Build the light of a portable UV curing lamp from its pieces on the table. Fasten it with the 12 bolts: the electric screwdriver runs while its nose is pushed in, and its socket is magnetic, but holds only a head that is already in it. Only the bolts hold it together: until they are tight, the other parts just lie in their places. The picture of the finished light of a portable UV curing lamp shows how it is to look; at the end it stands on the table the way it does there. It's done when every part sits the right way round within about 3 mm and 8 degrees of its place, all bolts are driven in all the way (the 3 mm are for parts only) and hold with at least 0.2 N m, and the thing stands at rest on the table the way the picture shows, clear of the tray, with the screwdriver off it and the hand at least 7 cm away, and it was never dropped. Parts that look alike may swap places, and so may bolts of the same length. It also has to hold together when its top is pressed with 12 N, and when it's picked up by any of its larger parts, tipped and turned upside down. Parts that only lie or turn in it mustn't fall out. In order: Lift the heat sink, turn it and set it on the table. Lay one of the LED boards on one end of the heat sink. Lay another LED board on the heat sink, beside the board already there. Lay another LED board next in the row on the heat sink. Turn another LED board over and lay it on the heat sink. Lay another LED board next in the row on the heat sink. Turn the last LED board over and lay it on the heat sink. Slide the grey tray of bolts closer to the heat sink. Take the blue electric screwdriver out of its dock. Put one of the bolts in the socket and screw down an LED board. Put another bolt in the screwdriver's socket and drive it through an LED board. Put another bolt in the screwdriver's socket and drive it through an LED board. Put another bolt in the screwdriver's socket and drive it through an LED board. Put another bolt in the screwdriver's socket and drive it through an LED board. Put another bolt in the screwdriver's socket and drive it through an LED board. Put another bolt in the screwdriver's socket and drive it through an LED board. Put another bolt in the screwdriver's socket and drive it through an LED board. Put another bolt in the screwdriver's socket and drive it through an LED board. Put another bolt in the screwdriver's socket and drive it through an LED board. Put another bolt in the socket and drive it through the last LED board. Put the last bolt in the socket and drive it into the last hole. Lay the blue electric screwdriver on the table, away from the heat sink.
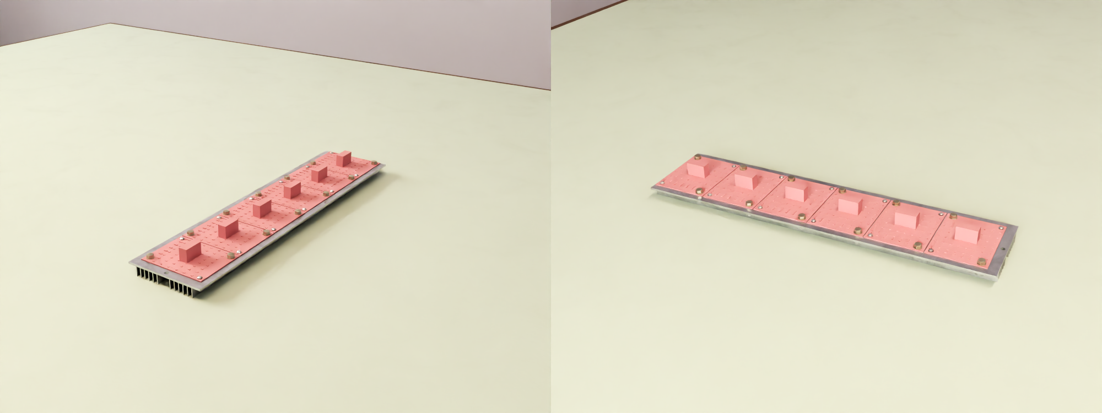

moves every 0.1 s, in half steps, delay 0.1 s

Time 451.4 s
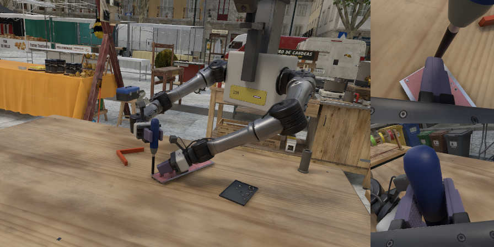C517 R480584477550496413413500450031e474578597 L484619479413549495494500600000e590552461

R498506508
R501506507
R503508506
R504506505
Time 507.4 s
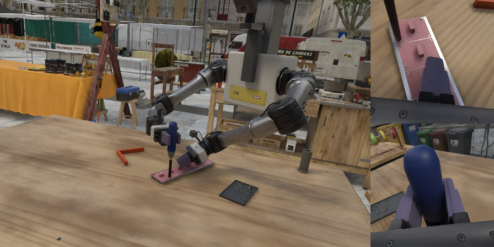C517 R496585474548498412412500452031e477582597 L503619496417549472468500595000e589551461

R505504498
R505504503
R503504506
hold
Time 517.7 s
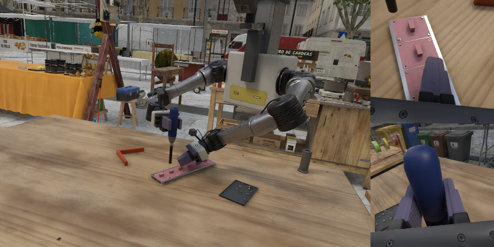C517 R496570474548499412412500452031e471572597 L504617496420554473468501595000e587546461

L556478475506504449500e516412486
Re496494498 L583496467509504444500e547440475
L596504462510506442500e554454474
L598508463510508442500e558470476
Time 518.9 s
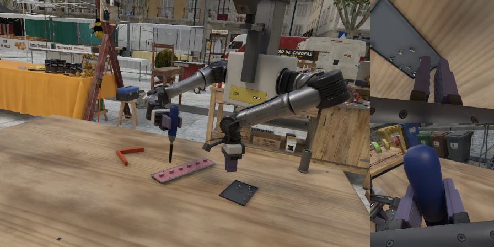C517 R496569474548499412412500452031e470571597 L556613477516599497490505599010e612525451

L549536485507502479500
L530544495
L514532498
L507520499
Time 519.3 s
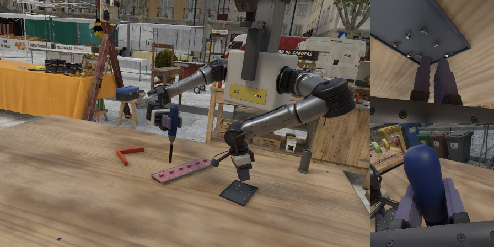C517 R496569474548499412412500452031e471570597 L567619474533594503493500600010e617532450

L501508498
hold
R500498500
hold
hold
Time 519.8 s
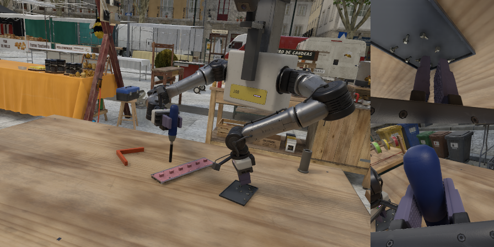C517 R496569474548499412412500452031e470570597 L568622474533594502493500600010e617533450

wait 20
L500502500
L503508499
L504514500
L506516501
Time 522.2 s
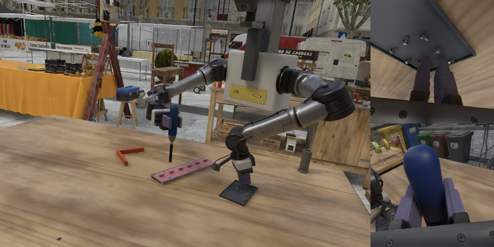C517 R496569474548499412412500452031e470570597 L568623474533594502493500600010e617534450

L505514503
L504510502
L501506498
L501504498
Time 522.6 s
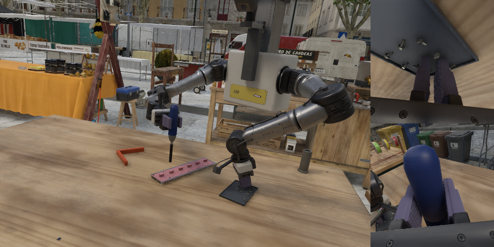C517 R496569474548499412412500452031e470570597 L569626474533594502493500600010e617536450

L500502500
hold
L500500500500500500497
hold
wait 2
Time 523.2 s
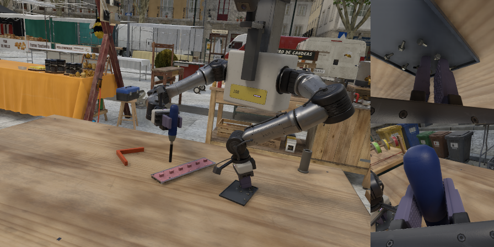C517 R496569474548499412412500452031e470570597 L569626474533594502493500600010e617536450

hold
L500500500500500500497
hold
hold
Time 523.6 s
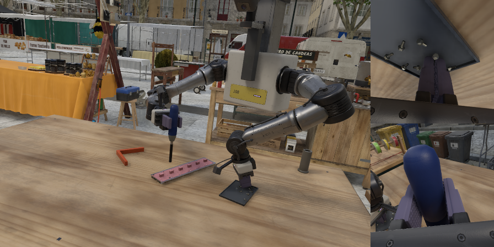C517 R496569474548499412412500452031e470570597 L569626474533594502493500600002e617536450

hold
hold
L498500499500500500509
hold
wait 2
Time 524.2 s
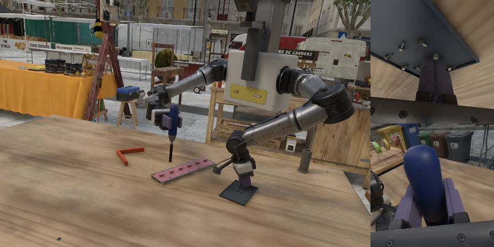C517 R496569474548499412412500452031e470570597 L569626474533594502493500600002e617536450

hold
hold
hold
L500500500500500500509
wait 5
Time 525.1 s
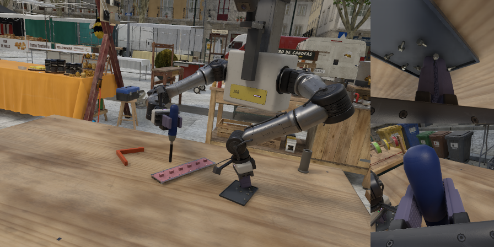C517 R496569474548499412412500452031e470570597 L569626474533594502493500600003e617536450

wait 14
R496490507 L500490500498500504500
R491476518 L498476499497498510500
R480456535 L494452499493496521500
R470440550 L489432499490494533500
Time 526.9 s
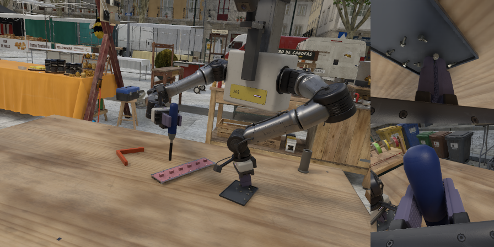C517 R496567476548499412412500452031e469569598 L569624474530595501493501600003e619534449

R471438548 L468428506486492544500
R478450538 L436438514484492553500
R489470521 L406460521485492555500e488494501
R494486508 L387480522487492554500
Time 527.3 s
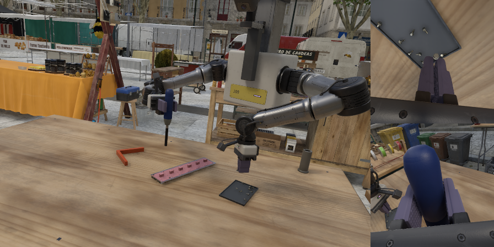C517 R490556485548499412412500452031e463561607 L562610476501600493486507599003e628528448

L379490525490492554500
L380492527490492554500
L381492526490492554500
L381494526492492554500
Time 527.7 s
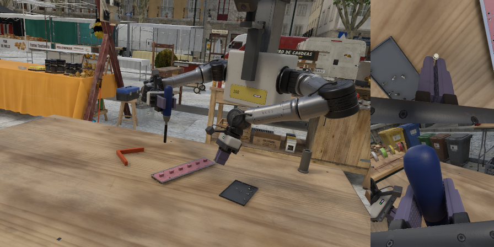C517 R490554486548499412412500452031e463560608 L538607480464592483477509597003e619533449

L381492526492494554500
L382492527492496554500
L390492526495496549500
L398494523497496541500
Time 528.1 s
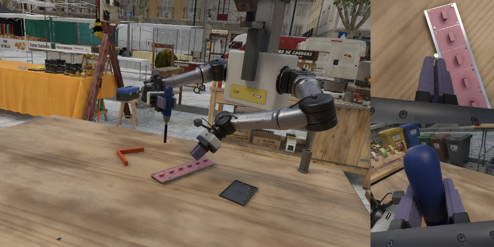C517 R490554486548499412412500452031e463560608 L514605486434571476470505595003e607546453

L411498519498498526500
L426504513
L445506510
L463506506
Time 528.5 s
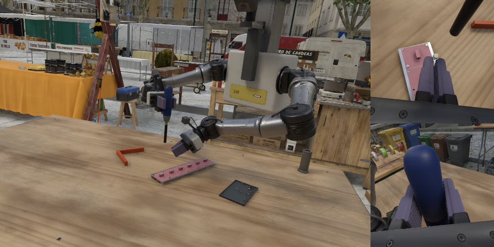C517 R490555486548499412412500452031e463560608 L495604490422556474468500595003e596555459

L480506503
hold
hold
hold
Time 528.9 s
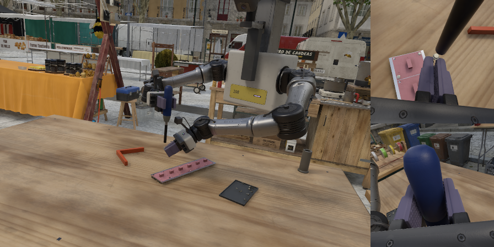C517 R490555486548499412412500452031e463560608 L490605491422556474468500595003e592556461

hold
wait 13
R499504502
R495514504
R495520506
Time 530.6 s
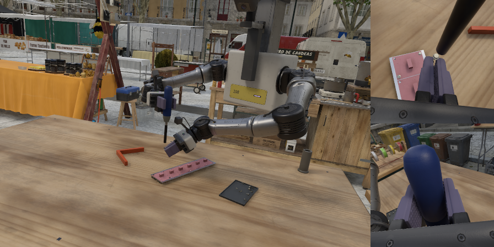C517 R490555486548499412412500452031e463560608 L490605491422556474468500595003e592556461

R498520504
R500516500
R499514497
R498508499 L498498499495500509500
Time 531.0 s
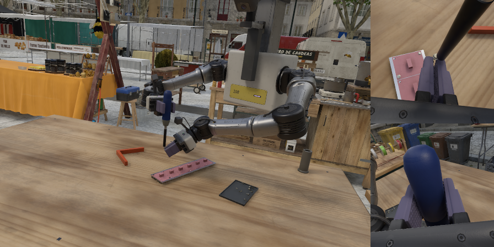C517 R489559487548499412412500452031e464563609 L490605491422557474468500595003e592556461

R498506499 L495498497492500520500
R500504500 L494500499491500529500
R501504498 L494500499491500531500
R501504498 L494498499491500531500
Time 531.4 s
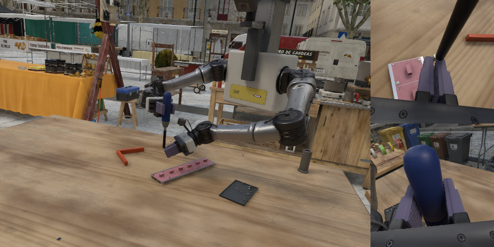C517 R489560487548499412412500452031e464564609 L489606490415543471468500595003e594561462

L493496496490500533500
R500504500 L495496497490500533500
L496496500488500532500
L496496500488500532500e508538520
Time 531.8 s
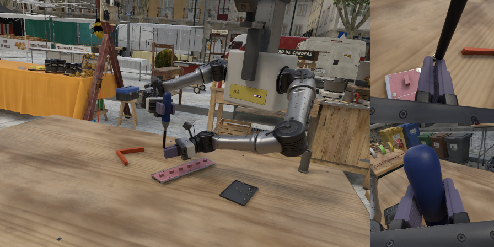C517 R489561487548498412412500452031e465565609 L488606490407522469468500595003e598571465

L493494501490500533500
L494494499492500525500
R498506499
hold
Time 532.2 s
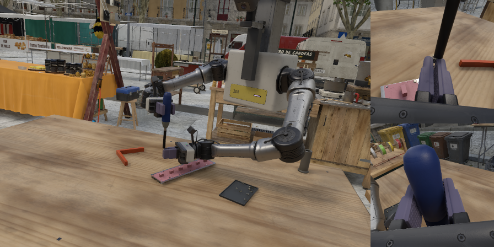C517 R489561487548499412412500452031e465564609 L487606490405502468468501595003e599579469

hold
R500500500
R499494502
R499490502 L500496500
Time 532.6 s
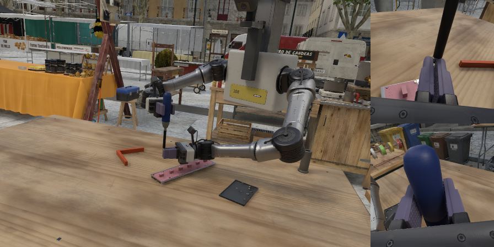C517 R489560487548498412412500452031e465565609 L487606490405502468468501595003e599579469

R500488500
R500490500
R500492500
hold
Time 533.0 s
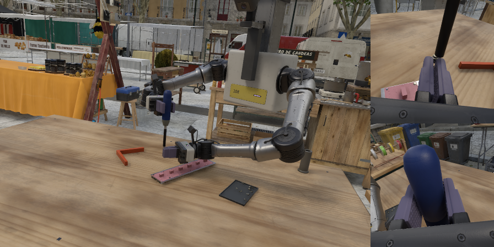C517 R489559487548499412412500452031e464563609 L487605490405501468468501595003e599579469

L500504500
hold
hold
hold
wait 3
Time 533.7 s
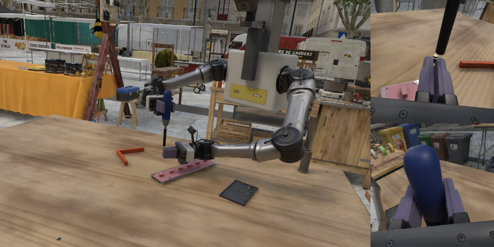C517 R489559487548499412412500452031e464563609 L487606490405501468468501595003e599579469

L500498500
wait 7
R499500497
R498504495
R497506494
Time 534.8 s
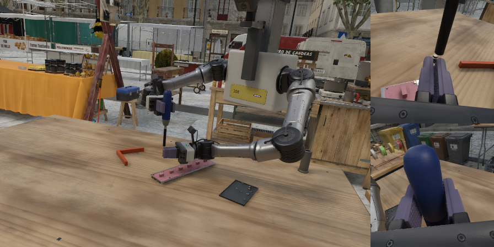C517 R489559487548499412412500452031e464563609 L487605490405501468468501595003e599579469

R497508496
R500506500
R504504502
hold
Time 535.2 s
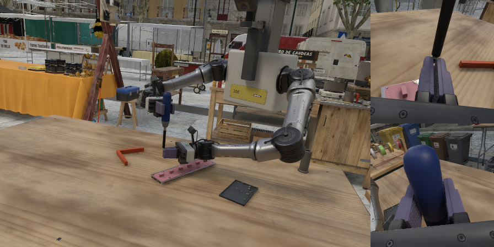C517 R489560486548499412412500452031e465564608 L487606490405502468468501595003e599579469

R499502502
hold
R494502499
R497502496
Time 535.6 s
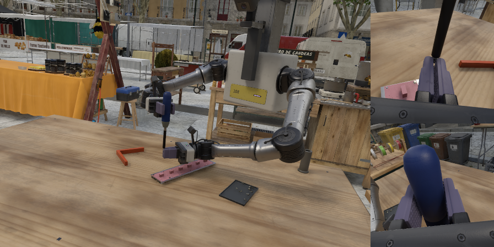C517 R489560486548498412412500452031e465565609 L487606490405502468468501595003e599579469

hold
R502500496
R502502501
hold
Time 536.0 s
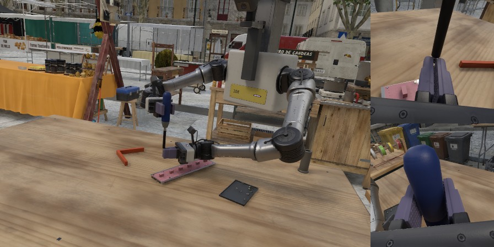C517 R489560486548499412412500452031e465564608 L487606490405502468468501595003e599579469

R500504500
R498508499
R498512499
R500512500
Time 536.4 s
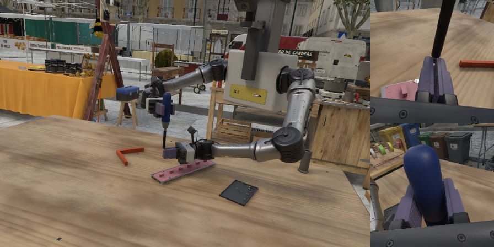C517 R489561486548498412412500452031e465565608 L487606490405502468468501595003e599579469

hold
hold
hold
hold
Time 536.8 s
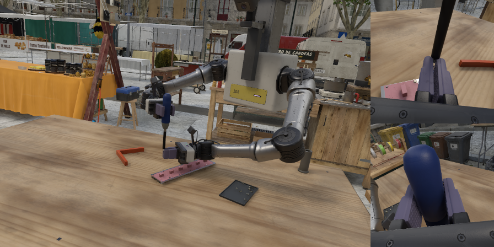C517 R489562486548499413413500452031e465566608 L487606490405502468468501595003e599579469

R498506499
R498502499
R500498500
R500498500500500500500 L500500500500500500500
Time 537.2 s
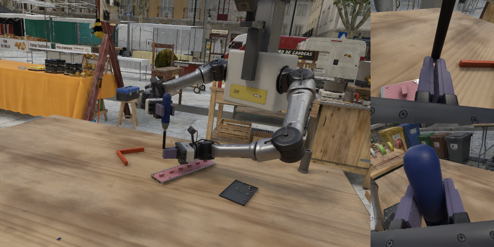C517 R489561486548499412412500452031e465565608 L487606490405502468468501595003e599579469

hold
hold
R501502498 L501498498
hold
hold
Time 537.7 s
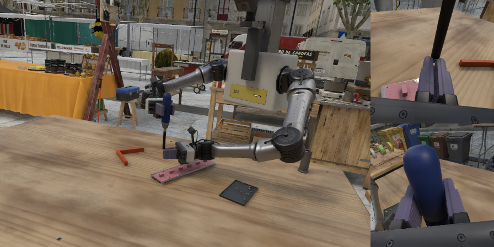C517 R489561486548498412412500452031e465565608 L487606490405502468468501595003e599579469

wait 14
L500498500499500502514
L500498500499500502511
hold
L498498499500500500500
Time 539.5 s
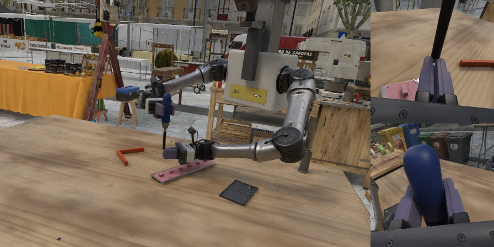C517 R489561486548498412412500452031e465565608 L487606490405502468468501595007e599579469

R500500500
L500502500
hold
hold
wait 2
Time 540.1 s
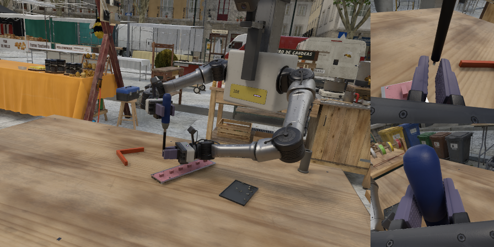C517 R489562486548499412412500452031e465565608 L487606490405502468468501595014e599579469

L508502502503502495500
L522504509506504485500
R500504500 L541516512508506472500
R503514499 L556538513511508456500
R502532501 L555550511513510453500
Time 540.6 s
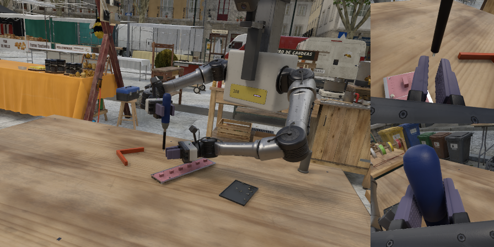C517 R489562486548498412412500452031e465566608 L491607492405513471470501596014e602576466

R502550501 L542548506511510461500
R500562500 L523536503507506474500
R500566500
R500558500 L502504501502500496500
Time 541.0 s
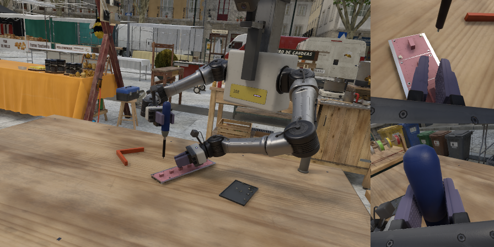C517 R489571486548498413413500452031e468572609 L501616493411540478476501597014e605570461

R502542501
R503522499
R498508499
hold
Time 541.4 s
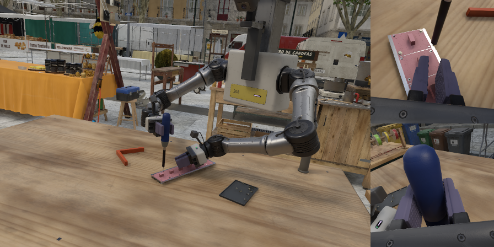C517 R490581486548498413413500452031e472579608 L501617493412542478476500597014e605569461

hold
hold
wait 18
L498500499500502500486
R503502499 L490496493500508496500
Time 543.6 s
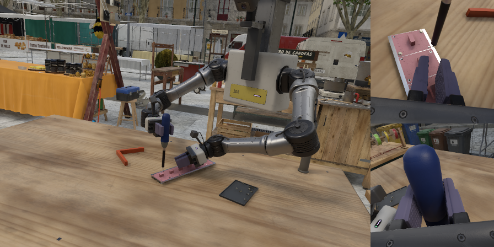C517 R489581486548499412412500452031e472579608 L501617493412541478476500597014e605569461

R505506498 L481490485500514491500
R505508498 L470490475502522488500
R502510496 L466500471503526486500
R499508497 L475512478500520491500
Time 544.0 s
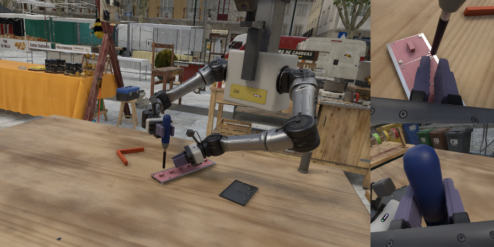C517 R490582486548499412412500452031e472580608 L497616491412546487486501599006e603563459

R498506499 L490522493500508496500
R502504501 L501524503
R502506501 L502514501
hold
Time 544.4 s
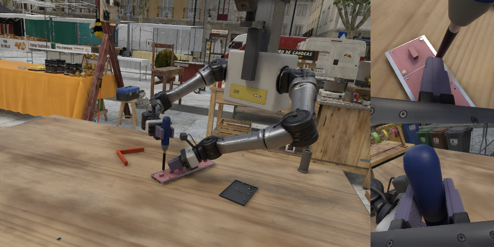C517 R490584486548499412412500452031e473581608 L494619488414550495494500600000e600561459

R499502497 L501508498
R503500499
R504500500
R503498504
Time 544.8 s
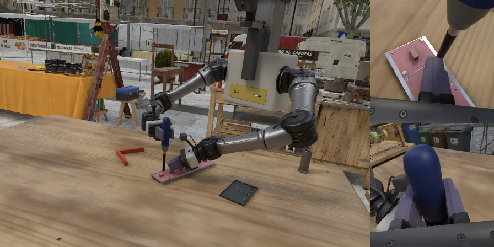C517 R490585486548499412412500452031e473581608 L494619487413550495494501600000e600561459

R502498505
R498498504
R497500501
R496500498
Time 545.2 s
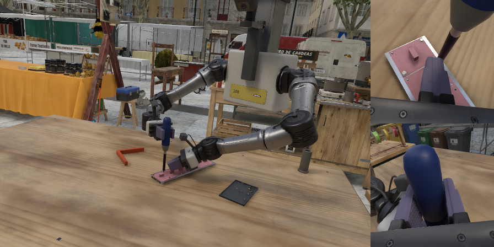C517 R490584486548499412412500452031e473581608 L494619487413550495494501600000e601561459

R499502497
R502500496
R505500496
R504500500
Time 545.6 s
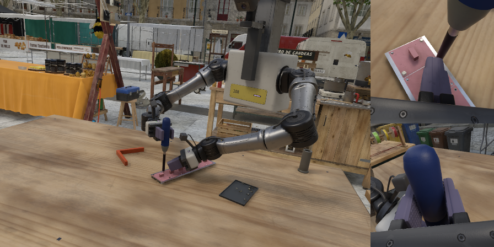C517 R490585486548499412412501452031e474581608 L494619487413550495494501600000e600561459

R503500504
R500500504
hold
hold
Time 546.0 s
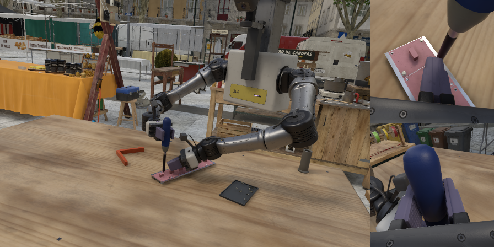C517 R490585486548499412412500452031e474581608 L494619487413550495494501600000e600561459

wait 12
R499502502
R500502500
R502502501
R501502503
